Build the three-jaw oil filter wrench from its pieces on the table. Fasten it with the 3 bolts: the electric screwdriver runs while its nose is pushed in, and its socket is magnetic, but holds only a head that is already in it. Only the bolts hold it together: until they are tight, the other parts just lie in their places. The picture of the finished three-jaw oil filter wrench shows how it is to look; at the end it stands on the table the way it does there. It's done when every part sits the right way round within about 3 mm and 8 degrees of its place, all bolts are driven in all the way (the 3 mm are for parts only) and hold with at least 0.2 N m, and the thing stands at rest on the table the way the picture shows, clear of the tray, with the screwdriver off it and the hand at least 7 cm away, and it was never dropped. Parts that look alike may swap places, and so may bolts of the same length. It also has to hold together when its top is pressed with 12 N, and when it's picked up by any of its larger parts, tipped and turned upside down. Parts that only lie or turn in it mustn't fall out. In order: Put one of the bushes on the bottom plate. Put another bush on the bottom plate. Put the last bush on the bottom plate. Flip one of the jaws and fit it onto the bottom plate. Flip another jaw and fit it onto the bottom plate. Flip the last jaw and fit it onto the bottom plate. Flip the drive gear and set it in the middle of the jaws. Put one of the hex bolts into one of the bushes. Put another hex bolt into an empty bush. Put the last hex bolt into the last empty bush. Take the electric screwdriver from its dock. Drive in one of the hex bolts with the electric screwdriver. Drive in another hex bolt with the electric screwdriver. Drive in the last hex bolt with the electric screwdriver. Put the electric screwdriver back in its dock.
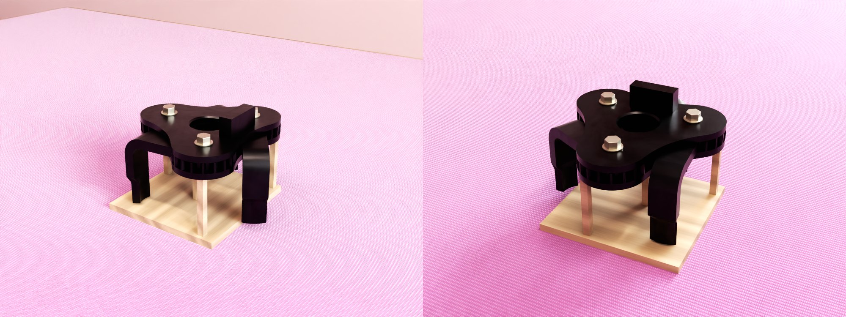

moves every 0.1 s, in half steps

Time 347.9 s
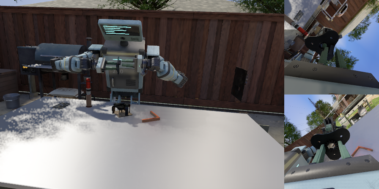C516 R461543569600500499499552414042e342551612 L468536565400499501500413450024e577570609

L476498502
L480500500e495492488
L484500499
L492500501
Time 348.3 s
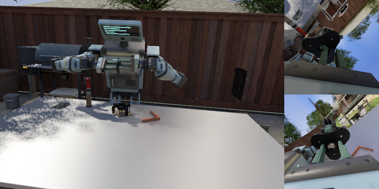C516 R461543569600500499499552414042e342551611 L464536565400499501500413450024e575569606

hold
hold
L500500500498500500476
hold
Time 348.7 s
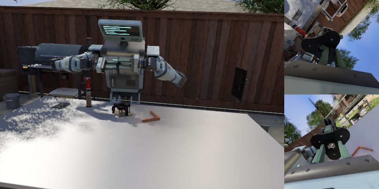C516 R461543569600500499499552414042e342551611 L463536565400499501500413451012e575569606

L500500500500500500500
hold
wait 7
R500500500500500500514
R500500500500500500512
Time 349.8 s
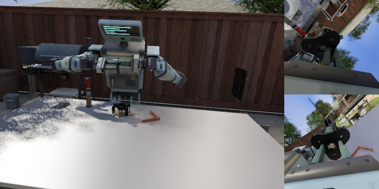C516 R461543569600500499499552414052e342551611 L463537565400500501500413450010e575569606

hold
hold
hold
hold
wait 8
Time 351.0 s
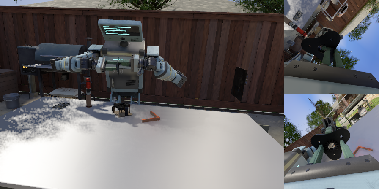C516 R461543569600500499499552414054e342551611 L463536565400500501500413451010e575569606

R496500500 L500502502500500498500
R490500501 L500508500501500494500
R478500500 L498518500501500488500
R460500502 L496534500500500476500
